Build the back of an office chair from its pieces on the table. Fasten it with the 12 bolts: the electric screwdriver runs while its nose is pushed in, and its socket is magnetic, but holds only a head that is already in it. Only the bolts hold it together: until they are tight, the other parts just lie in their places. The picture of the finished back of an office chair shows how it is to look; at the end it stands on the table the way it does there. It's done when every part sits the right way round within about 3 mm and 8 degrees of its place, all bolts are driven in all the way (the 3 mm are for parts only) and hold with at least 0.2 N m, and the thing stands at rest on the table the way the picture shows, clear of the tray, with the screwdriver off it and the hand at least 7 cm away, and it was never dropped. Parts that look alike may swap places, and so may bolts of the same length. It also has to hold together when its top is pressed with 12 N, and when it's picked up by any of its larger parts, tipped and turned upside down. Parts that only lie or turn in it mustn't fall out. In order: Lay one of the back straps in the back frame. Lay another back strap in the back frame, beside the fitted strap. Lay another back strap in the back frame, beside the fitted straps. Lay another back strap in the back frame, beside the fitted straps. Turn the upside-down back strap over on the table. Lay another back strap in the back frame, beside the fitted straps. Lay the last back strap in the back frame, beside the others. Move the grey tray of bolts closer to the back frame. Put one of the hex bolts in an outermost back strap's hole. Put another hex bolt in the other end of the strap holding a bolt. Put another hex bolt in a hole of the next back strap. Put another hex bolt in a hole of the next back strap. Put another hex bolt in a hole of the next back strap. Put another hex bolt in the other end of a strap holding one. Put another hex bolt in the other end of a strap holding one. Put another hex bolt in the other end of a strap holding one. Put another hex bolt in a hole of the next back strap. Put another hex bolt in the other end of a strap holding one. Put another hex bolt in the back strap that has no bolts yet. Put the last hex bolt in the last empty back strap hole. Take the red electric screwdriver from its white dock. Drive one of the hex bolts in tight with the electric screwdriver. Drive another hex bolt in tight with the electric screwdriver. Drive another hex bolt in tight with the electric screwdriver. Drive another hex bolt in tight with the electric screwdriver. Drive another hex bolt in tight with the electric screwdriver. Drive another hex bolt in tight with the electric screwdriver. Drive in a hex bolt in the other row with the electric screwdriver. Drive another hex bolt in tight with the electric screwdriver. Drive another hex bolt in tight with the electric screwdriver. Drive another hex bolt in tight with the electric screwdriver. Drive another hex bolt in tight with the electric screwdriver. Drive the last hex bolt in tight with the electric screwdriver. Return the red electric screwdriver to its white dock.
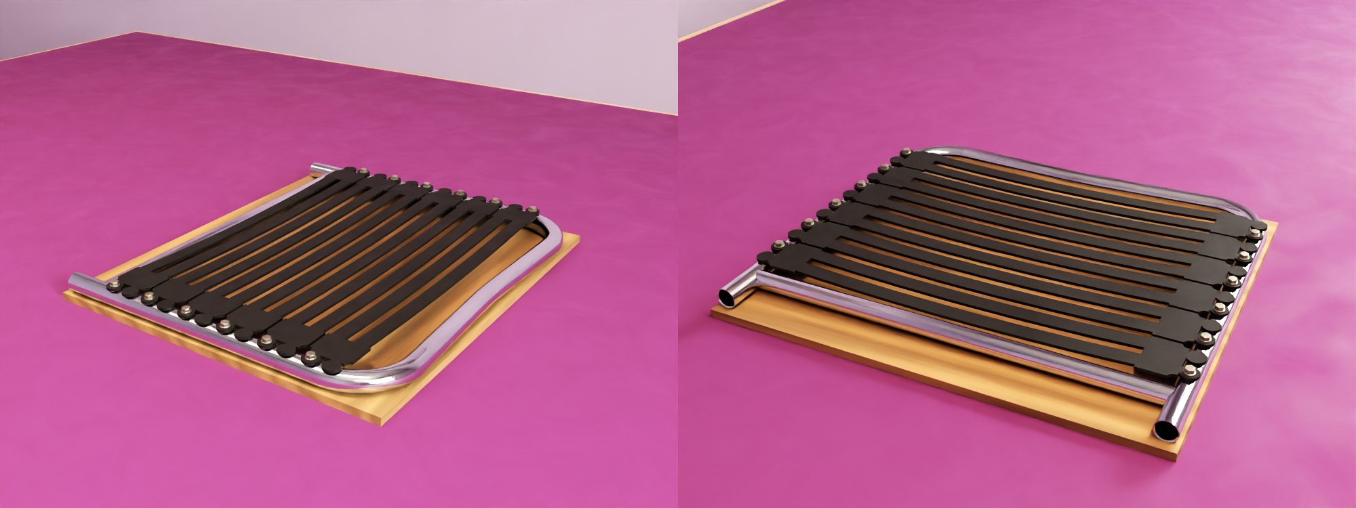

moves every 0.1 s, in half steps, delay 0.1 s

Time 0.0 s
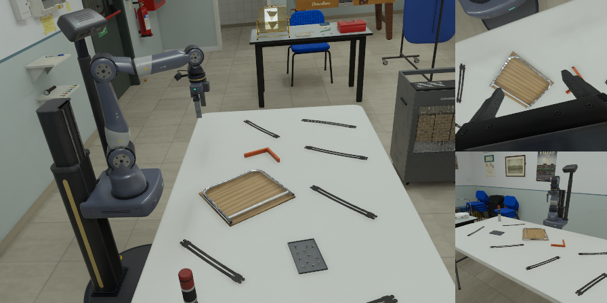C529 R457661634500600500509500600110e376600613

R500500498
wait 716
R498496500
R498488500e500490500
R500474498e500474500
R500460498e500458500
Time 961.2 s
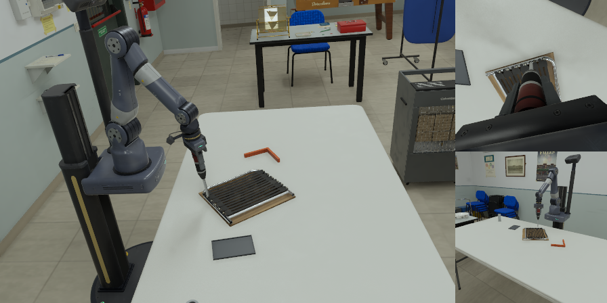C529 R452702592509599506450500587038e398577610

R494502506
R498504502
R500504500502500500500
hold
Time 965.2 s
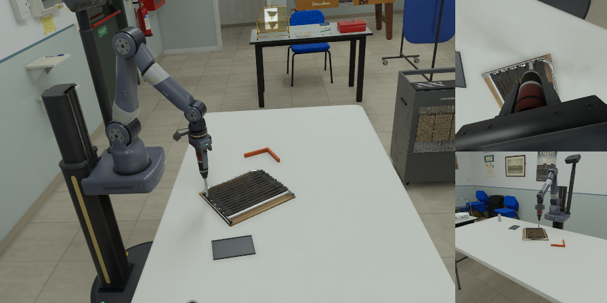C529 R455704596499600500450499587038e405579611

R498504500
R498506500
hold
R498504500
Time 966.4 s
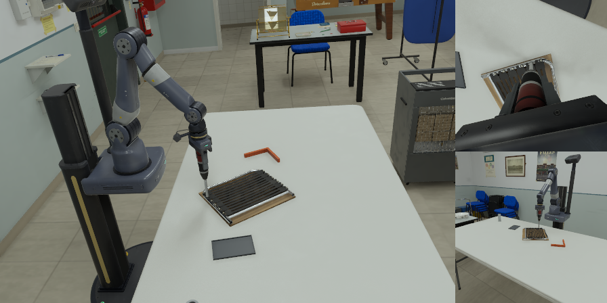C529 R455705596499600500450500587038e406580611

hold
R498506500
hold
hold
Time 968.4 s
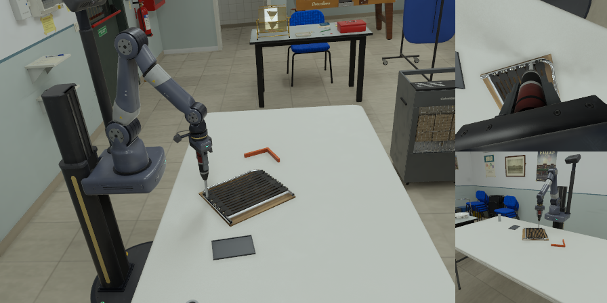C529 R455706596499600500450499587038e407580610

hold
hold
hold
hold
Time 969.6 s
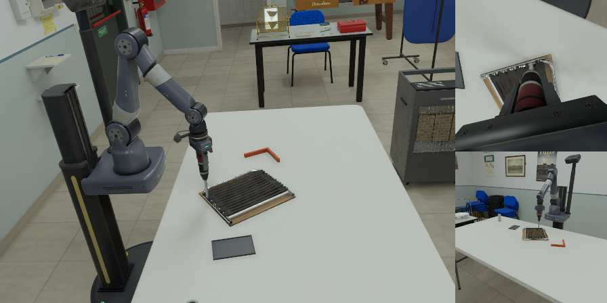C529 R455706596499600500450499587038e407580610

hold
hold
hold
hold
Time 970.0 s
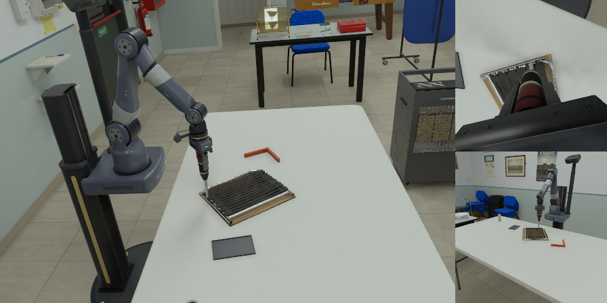C529 R455706596499600500450499587038e407580610

hold
R500498500500494498500
R500492500500490498500
R500490500500492500500
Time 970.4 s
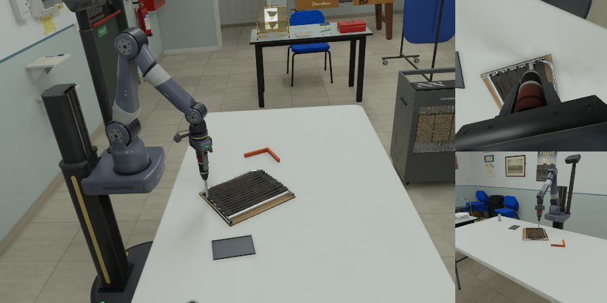C529 R455705596499600500449499586038e406580610

R500488500
hold
hold
hold
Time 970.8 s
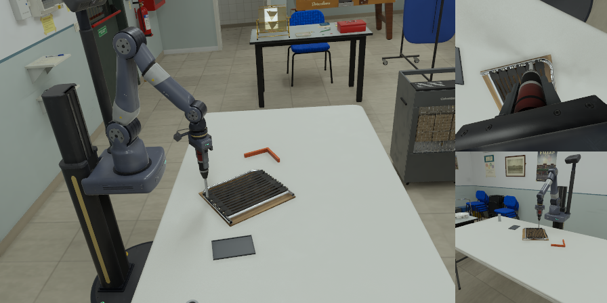C529 R456704596499600500446499584038e405579611

hold
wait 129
R498494500
R496490500500506498500
R492488504500510496500
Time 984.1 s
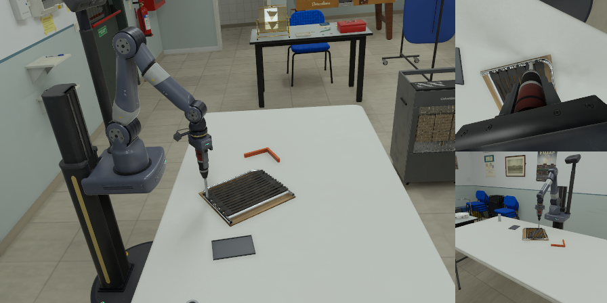C529 R455703596499600500446499584038e405579611

R475490513502508490500
R459492520503502482500
R449496520503500476500
R453500518503500478500
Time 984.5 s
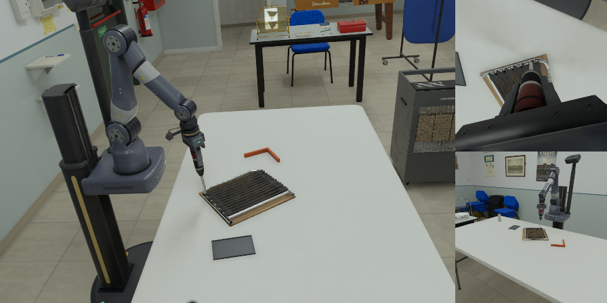C529 R449702600509600501450504587038e396577613

R469500513
R486500509
R496502504500500500500
R500502500
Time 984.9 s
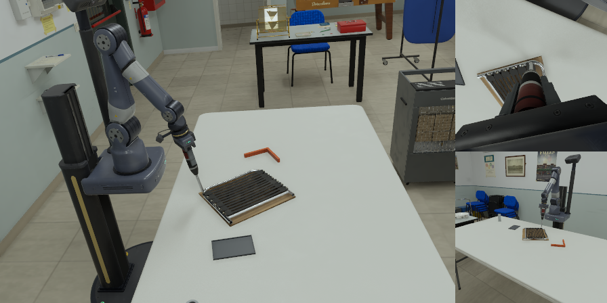C529 R444703602517599502451506587038e388575615

hold
R500498500
R500498500
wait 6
R500498500
hold
R502500502
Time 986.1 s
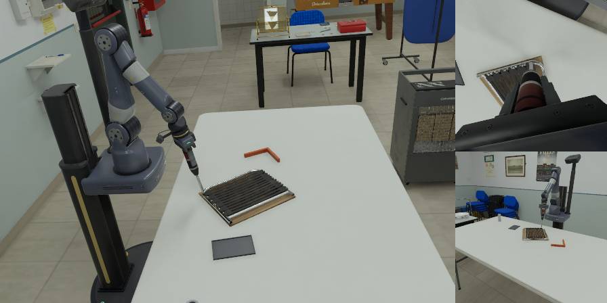C529 R444704603517599502451506587038e389576615

hold
R500500500
R498500498
R498500498
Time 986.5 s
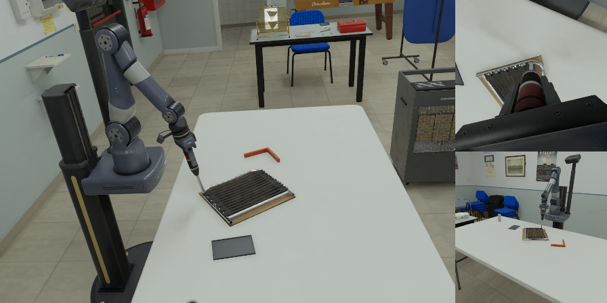C529 R444704603517599502451506587038e389576615

R502498500500500502500
R510498502500500506500
R516496501499500512500
R520494503499500514500
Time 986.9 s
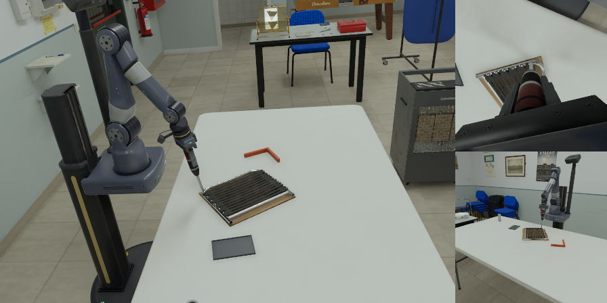C529 R445704603515599502451505587038e391576615

R520494503499500514500
R520496503499500516500
R518498503499500514500
R510498502
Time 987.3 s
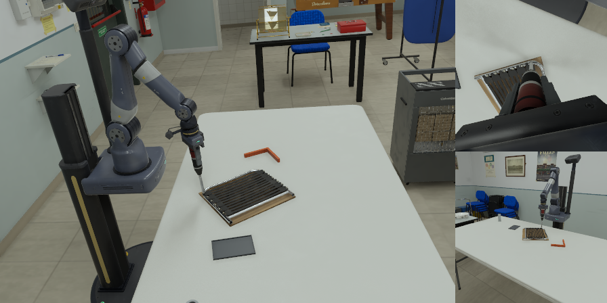C529 R449704604503600501450501587038e398577614

R502500500
R498500500500500500500
hold
hold
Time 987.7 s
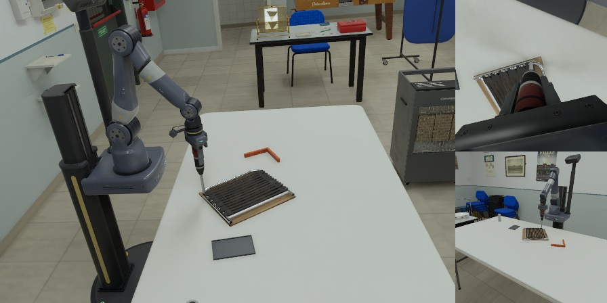C529 R451704604499600500450500587038e401578614

hold
hold
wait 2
R498502500
hold
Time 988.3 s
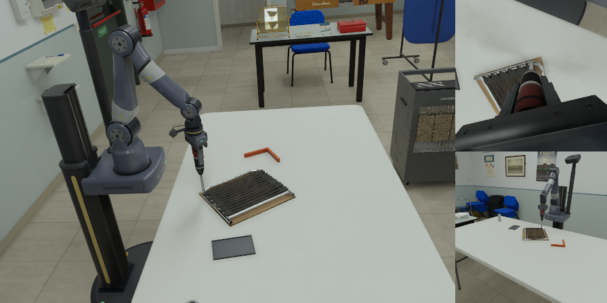C529 R451704604499600500450500587038e401578614

R500504500
hold
hold
R500504502
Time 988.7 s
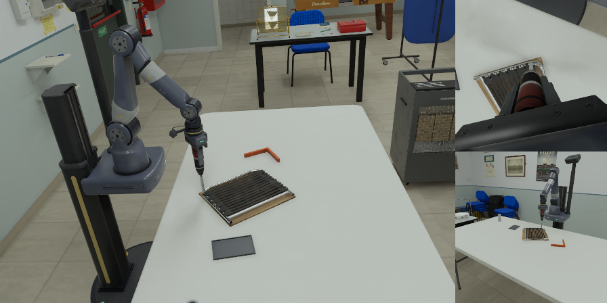C529 R451704604499600500450500587038e401578614

hold
R498502500
R500502498
R500500498
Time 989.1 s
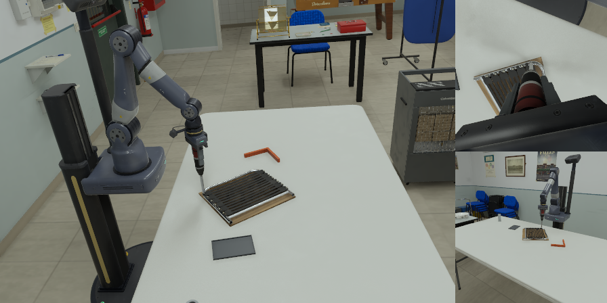C529 R451704604499600499450500587038e401578614

R500498500
R500496502
hold
hold
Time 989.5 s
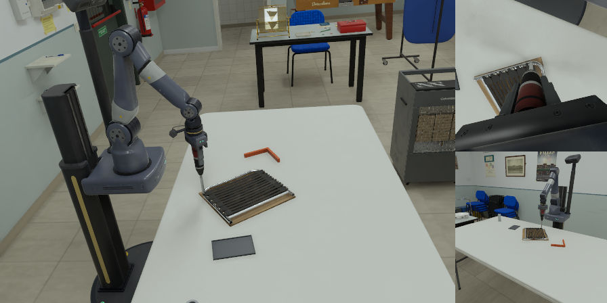C529 R451704604499600500450500587038e401578614

R500500502
R500504502
R502506502
R502506500
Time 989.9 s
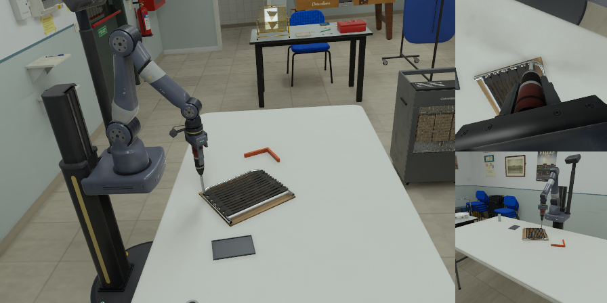C529 R451704604499600499450500587038e401578614

R502506500
R500506498
R502506498
hold
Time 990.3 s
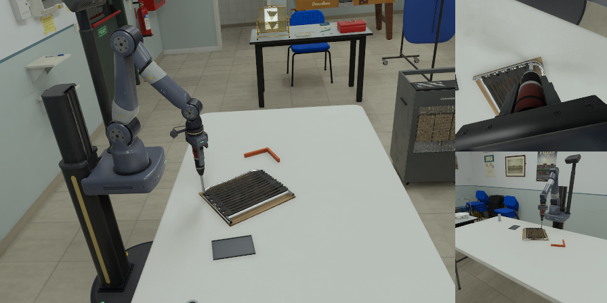C529 R451704604499600500450499587038e402578614

hold
R500506498
hold
hold
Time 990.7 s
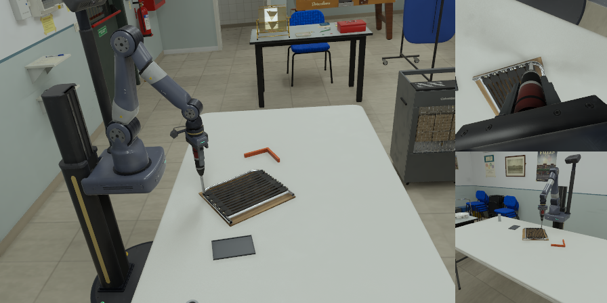C529 R451705604498600500450499587038e402578614

hold
R500506498
hold
hold
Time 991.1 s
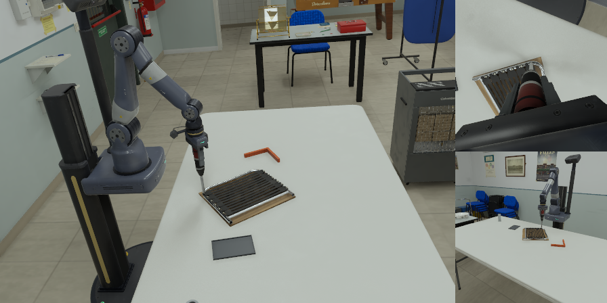C529 R451705604498600500450499587038e402578613

R500508498
hold
R500498500500500500500
R500498500500500498500
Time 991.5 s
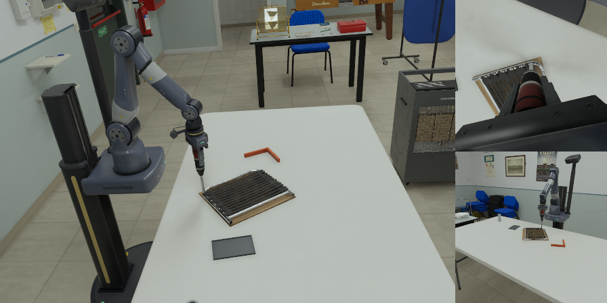C529 R451705604499600500450499587038e402578613

hold
hold
hold
hold
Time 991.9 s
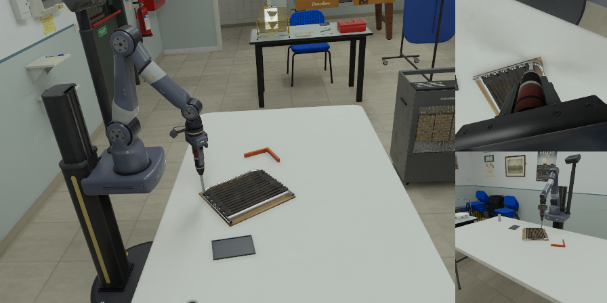C529 R451704604499600500450499587038e402578614

hold
hold
hold
hold
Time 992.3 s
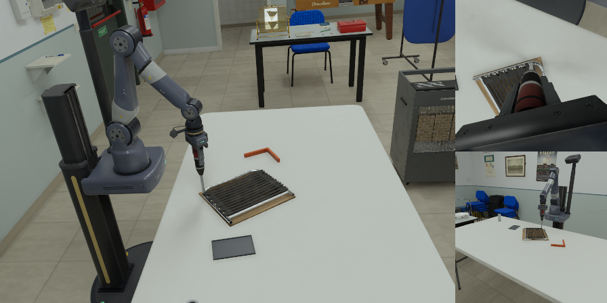C529 R451704604499600500450499587038e402578614

hold
hold
hold
hold
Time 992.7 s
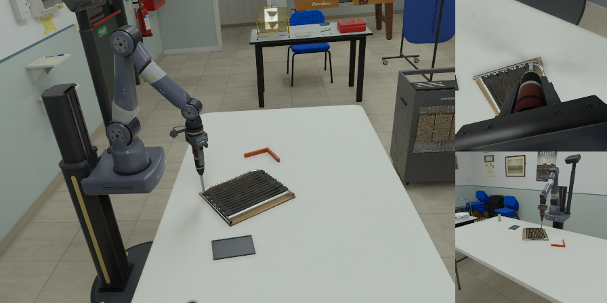C529 R451704604499600500450499587038e402578614

hold
hold
hold
hold
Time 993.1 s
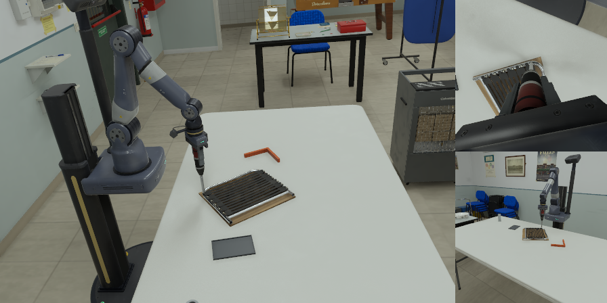C529 R451704604499600500450499587038e402578614

hold
hold
R500502500
R500496500
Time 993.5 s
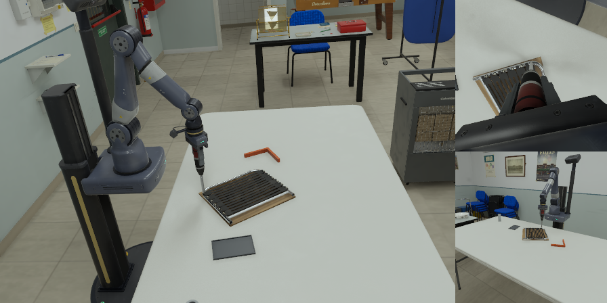C529 R451704604499600500450499587038e402578614

R500492502
R500488502500500498500
R500482500
R504482500
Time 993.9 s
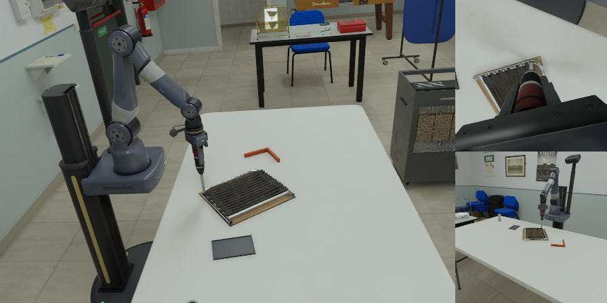C529 R451703604499600500450500587038e400578614

R508486504
R510490506
R512494505
R508496504
